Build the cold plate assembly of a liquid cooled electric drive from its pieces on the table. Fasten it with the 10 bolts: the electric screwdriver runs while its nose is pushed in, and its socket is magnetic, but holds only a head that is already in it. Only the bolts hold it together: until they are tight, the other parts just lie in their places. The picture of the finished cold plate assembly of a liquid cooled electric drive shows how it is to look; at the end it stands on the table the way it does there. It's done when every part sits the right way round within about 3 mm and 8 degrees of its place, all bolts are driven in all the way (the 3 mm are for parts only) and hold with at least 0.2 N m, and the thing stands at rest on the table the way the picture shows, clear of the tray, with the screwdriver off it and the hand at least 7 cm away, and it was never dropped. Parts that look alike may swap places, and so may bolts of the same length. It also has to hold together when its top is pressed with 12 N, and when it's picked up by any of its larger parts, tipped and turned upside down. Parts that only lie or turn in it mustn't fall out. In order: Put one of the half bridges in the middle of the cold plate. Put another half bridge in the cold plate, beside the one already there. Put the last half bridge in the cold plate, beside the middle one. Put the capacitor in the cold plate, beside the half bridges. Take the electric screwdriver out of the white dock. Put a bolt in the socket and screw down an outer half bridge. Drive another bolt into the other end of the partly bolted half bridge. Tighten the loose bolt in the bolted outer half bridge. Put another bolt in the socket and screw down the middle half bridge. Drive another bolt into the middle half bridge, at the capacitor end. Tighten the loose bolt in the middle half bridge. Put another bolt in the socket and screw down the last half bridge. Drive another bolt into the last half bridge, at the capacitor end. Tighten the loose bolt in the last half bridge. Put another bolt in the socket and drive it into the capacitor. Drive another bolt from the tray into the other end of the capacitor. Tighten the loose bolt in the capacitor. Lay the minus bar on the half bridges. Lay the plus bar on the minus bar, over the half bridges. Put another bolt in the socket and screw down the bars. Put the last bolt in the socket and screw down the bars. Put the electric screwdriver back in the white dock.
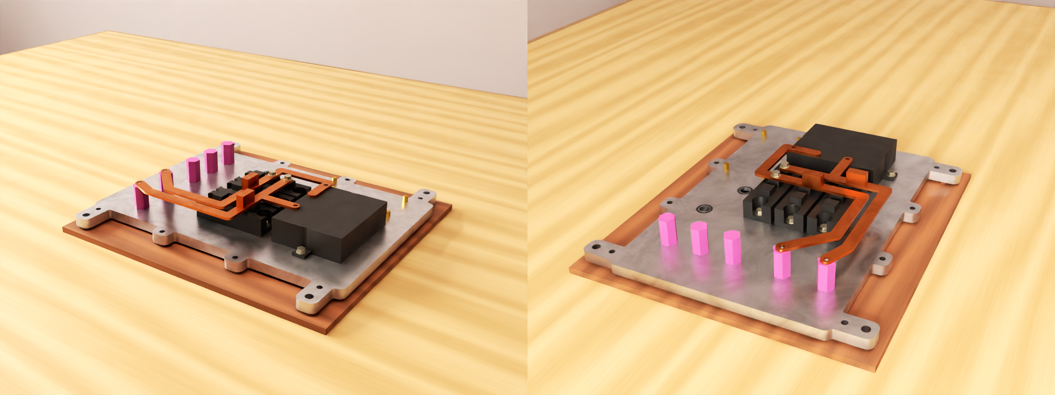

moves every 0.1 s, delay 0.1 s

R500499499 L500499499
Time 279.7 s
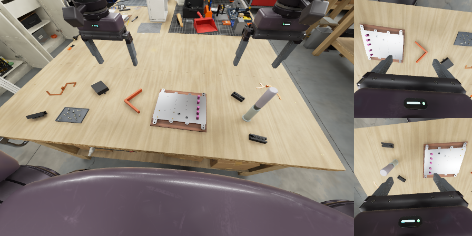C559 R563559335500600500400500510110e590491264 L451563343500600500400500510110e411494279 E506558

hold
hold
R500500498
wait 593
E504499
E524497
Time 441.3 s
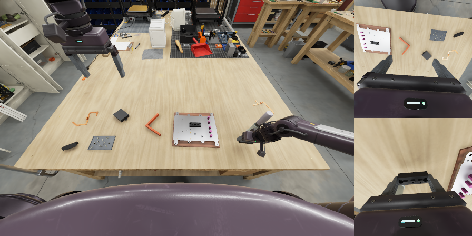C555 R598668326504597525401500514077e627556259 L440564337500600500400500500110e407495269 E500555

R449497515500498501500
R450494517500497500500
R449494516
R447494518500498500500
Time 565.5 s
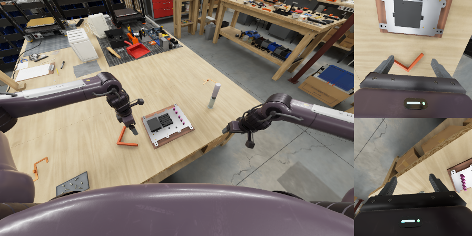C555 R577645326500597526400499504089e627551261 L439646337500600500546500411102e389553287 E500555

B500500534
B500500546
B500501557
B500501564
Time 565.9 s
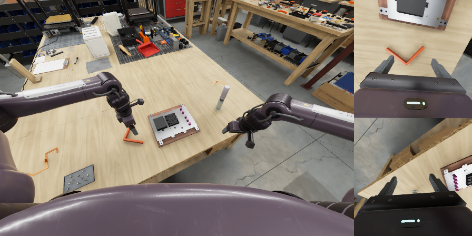C555 R577645326500597526400499504089e626551263 L439646337500600500546500411102e387553285 E500555

B499500569
B499500571
B500501569
B500501564
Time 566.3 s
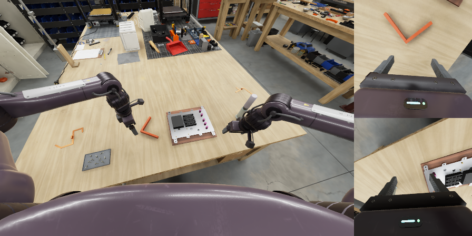C555 R577645326500597526400499504089e626551263 L439646336500600500546500411102e387553285 E500555

B500500557
B500500547
B500500535
B500500521
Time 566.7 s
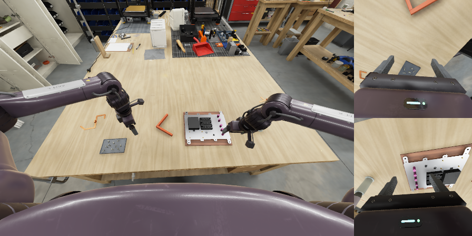C555 R577645326500597526400499504089e627551262 L439646336500600500546500411102e389553286 E500555

hold
hold
hold
hold
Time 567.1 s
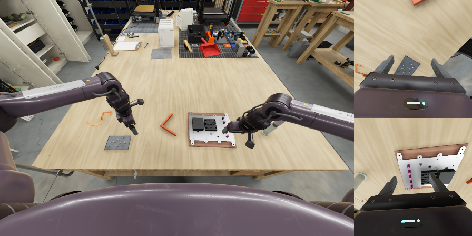C555 R577645326500597526400499504089e627551260 L439646337500600500546500411102e389553287 E500555

hold
hold
hold
hold
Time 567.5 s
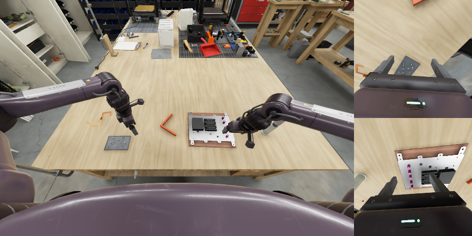C555 R577645326500597526400499504089e627551260 L439646337500600500546500411102e389553287 E500555

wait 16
R501499499500501500486
R504498500500502500500
R513494502500506500500
R526490505500511499500
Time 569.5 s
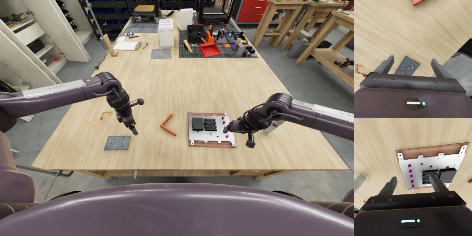C555 R580644326501597525400499509089e628551259 L439646337500600500546500411102e389553287 E500555

R537486507500515499500
R544483508500518498500
R548482510500521498500
R551482511501522498500
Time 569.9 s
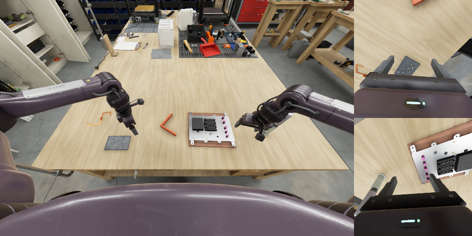C555 R598637331510597524407501535089e629551254 L439646337500600500546500411102e389553288 E500555

R550481511502521498500
R549482510502521497500
R548482510503521497500
R548481511504521497500
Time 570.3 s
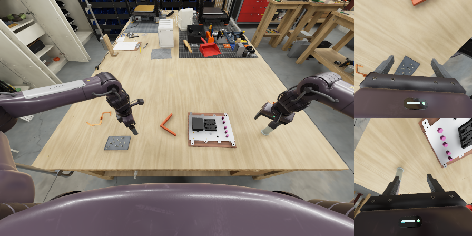C555 R621629336521595522423502564075e630550252 L439646337500600500546500411102e389553287 E500555

R547482510504521497500e498494508
R545484509504519498500
R538488507503515498500
R528494505502511498500
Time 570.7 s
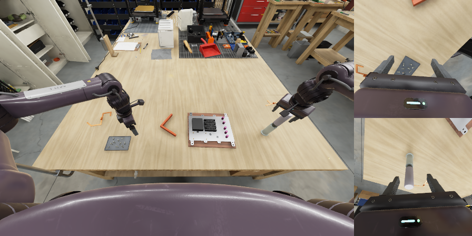C555 R641624340529594519445500583075e629549254 L439647337500600500546500411102e389553288 E500555

R517498504502507498500
R507500501
R501499499
hold
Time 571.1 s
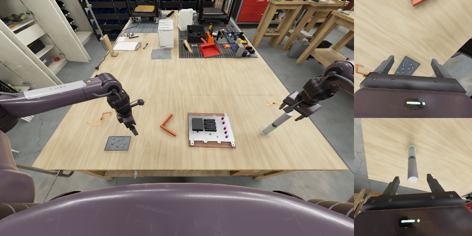C555 R646624341532593519450499587075e629549255 L439647336500600500546500411102e389553287 E500555

R499499499
hold
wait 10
R499500499
R500503499
